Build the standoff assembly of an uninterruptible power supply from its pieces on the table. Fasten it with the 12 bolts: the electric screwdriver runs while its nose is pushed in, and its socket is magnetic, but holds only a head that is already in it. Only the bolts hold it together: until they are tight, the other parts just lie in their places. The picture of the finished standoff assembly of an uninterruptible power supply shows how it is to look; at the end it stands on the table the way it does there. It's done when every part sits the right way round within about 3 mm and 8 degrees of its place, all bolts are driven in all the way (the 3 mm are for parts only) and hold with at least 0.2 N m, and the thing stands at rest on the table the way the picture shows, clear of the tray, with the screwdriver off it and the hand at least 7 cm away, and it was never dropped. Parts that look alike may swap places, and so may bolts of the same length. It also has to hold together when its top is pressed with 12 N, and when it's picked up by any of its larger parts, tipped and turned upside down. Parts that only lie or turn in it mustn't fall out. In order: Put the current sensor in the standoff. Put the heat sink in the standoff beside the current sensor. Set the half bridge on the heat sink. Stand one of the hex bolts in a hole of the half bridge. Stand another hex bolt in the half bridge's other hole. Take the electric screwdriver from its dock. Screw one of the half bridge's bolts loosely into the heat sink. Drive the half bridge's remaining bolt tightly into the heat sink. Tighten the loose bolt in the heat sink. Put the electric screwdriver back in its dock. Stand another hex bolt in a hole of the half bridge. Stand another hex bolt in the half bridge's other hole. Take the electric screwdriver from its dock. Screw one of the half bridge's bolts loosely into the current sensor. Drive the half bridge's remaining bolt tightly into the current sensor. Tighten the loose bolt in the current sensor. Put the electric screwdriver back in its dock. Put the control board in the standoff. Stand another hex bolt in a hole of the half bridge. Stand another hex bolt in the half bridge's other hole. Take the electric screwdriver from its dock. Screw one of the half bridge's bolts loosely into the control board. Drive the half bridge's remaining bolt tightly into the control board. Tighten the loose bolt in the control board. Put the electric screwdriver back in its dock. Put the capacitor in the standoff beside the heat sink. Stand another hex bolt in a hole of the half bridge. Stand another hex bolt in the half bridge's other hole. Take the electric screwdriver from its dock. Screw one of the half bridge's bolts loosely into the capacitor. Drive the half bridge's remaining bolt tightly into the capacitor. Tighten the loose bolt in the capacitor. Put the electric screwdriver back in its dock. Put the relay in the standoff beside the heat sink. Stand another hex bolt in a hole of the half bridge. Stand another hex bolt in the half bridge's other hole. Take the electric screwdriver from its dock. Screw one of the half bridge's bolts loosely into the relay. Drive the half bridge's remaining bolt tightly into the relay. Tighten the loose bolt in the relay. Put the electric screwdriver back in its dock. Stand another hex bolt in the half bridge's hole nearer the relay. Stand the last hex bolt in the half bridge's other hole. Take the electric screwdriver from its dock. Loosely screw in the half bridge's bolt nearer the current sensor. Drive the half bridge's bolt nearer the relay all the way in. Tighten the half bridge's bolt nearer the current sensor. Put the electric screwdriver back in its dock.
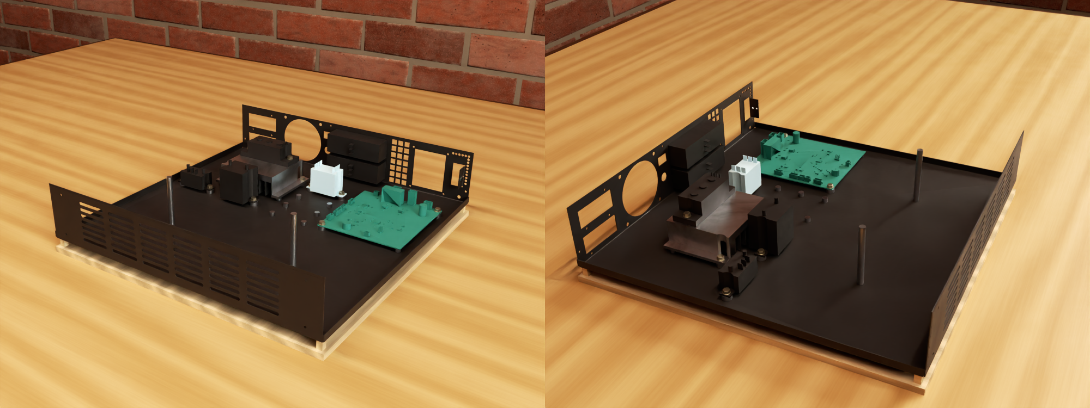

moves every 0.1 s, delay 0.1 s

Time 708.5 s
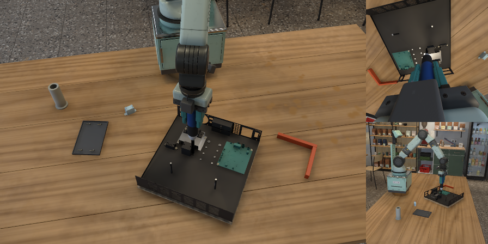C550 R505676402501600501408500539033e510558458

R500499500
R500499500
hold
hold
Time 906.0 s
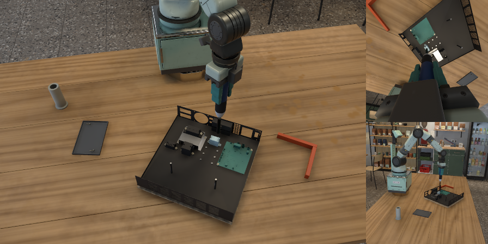C550 R525660410500600500424500435032e490551465

R505505498501534500500
R504505497500535500500
R504505497500535500500
R505506498500535500500
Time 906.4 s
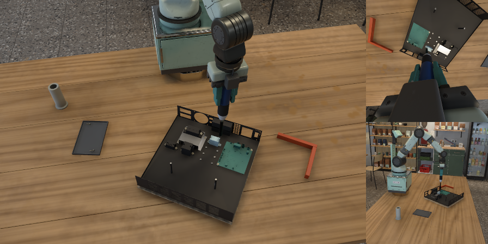C550 R527662409500600501402500482032e496551464

R505507499500533500500
R504507499500530500500
R503509499500524501500
R502512499500515501500
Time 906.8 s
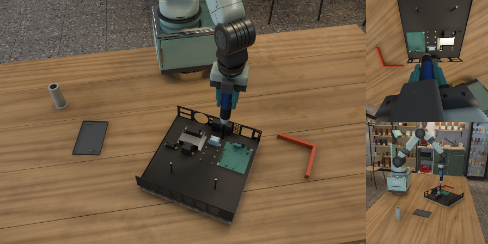C550 R529666409500600501404500529032e501552463

R501511499500508500500
R500505500
hold
hold
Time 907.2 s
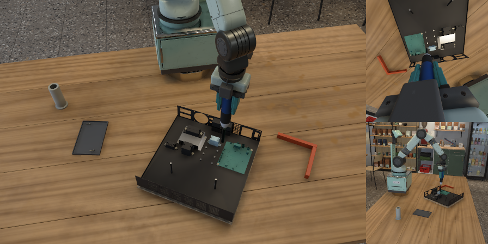C550 R529669409500600501408500540032e503554461

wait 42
R501497500
R503494499
R501489499
R497486501
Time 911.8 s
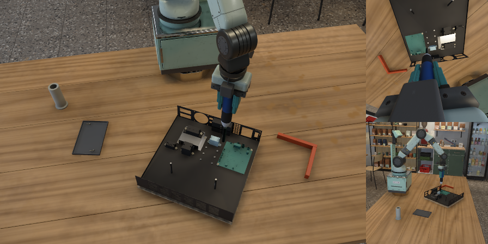C550 R530668408500600501408500539032e504554462

R486484506
R474485511
R469490512
R470495512
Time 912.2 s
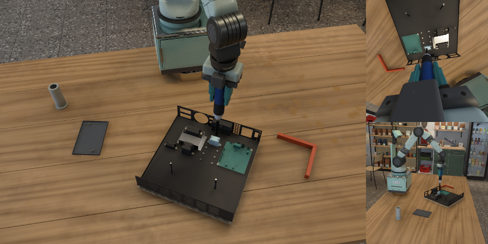C550 R522662411500600501408500539032e500550467

R478502509
R488507505
R495505502e495502497
R498501501
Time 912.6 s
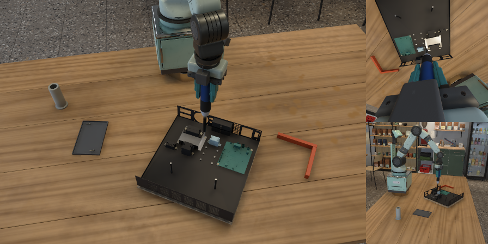C550 R514663415500600501408500539032e496548470

hold
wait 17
R499500500
R498502501
R498503502
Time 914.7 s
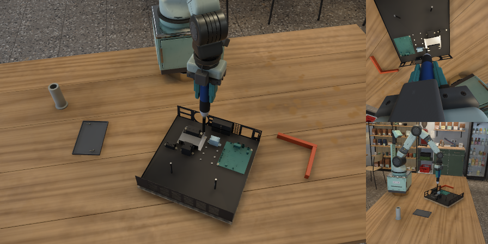C550 R514664415500600501408500539032e495548470

R498503502
R498503502
R498503502
R499502501
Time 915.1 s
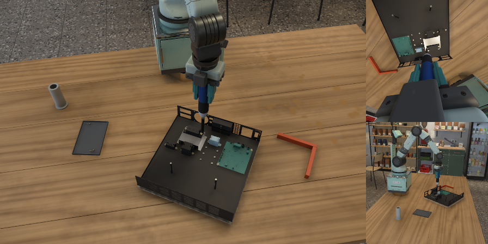C550 R513665416500600501408500539032e495548469

R499502500
R499502500
R499501501
R499500501
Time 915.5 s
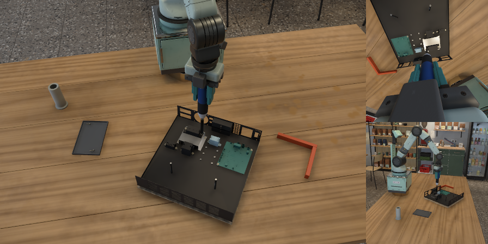C550 R513667416500600501408500539032e495549468

R499500500
hold
R500500500
R500500500
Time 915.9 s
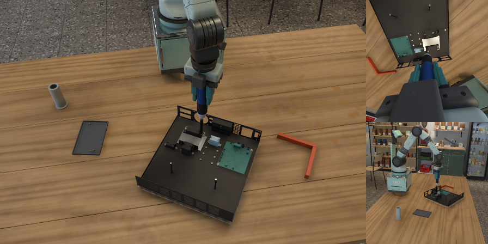C550 R512667416500600501408500539032e494549468

R500501500
R500499500
hold
hold
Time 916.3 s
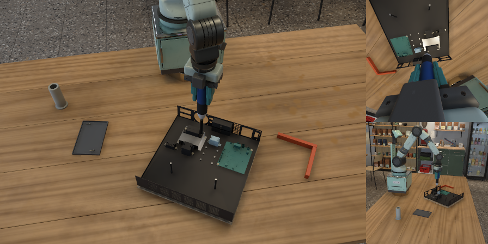C550 R512668416500600501408500539032e494549468

hold
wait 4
R500501500
R501501500500494500500
R502501499500481500500
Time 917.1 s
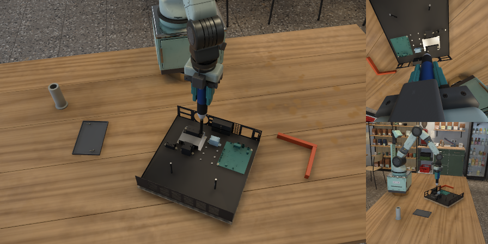C550 R512668416500600501408500538032e494549468

R501502499500473500500
R499502498500470499500
R498501499500469499500
R497501500499470500500
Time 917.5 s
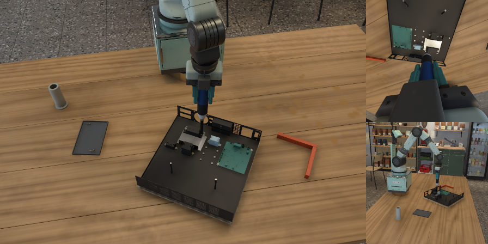C550 R512668416500600502400500499032e492550467

R498502501499470500500
R498501502500470500500
R500501504500470500500
R501501504500469500500
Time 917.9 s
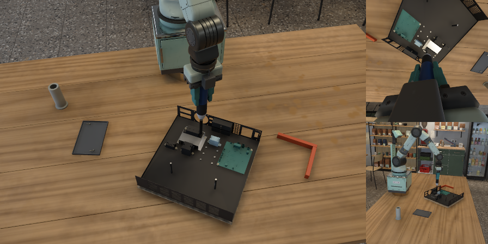C550 R512667416500600501411500455032e488550467

R502501503501470501500
R502502501501470501500
R502502499501470500500e488506494
R502501498501470499500
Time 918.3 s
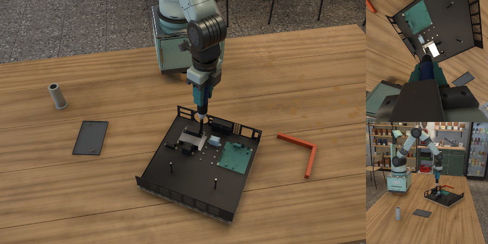C550 R512668417498600501440500420032e485550466

R500501498500470499500
R499500499500470499500
R498499500500478500500
R499499500499489500500
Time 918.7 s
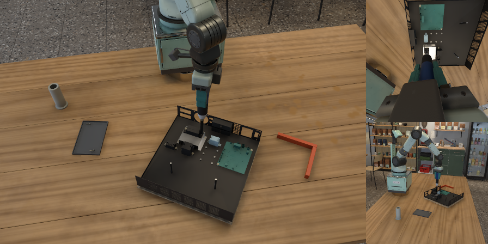C550 R512668416499600501480501402032e480553464

hold
hold
hold
hold
R500499500500486500500
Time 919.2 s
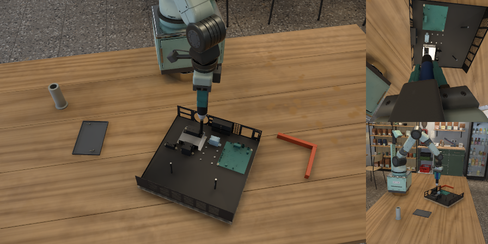C550 R512668416499600501486501401032e479553464

R500499500500464500500
R499498500499451500500
R499498500499448500500
R500499500500446501500e479511495
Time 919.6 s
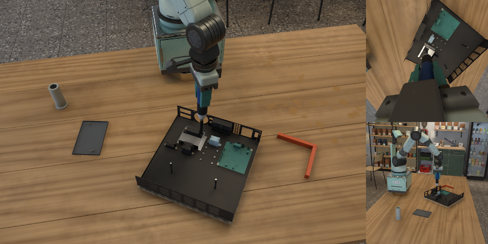C550 R512668416499600500540500408032e475555464

R500499499500447501500
R499498499499448500500
R499499500499447500500
R500499500499447501500
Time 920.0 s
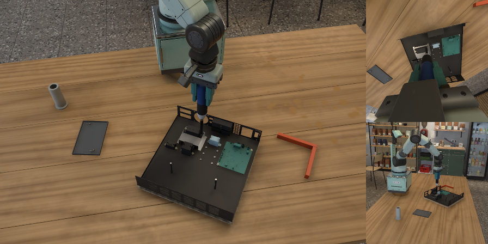C550 R512668416500600500594500466032e465560461

R500498499499446501500
R500499499499446500500
R500499499499448500500e480519494
R500499500499461501500
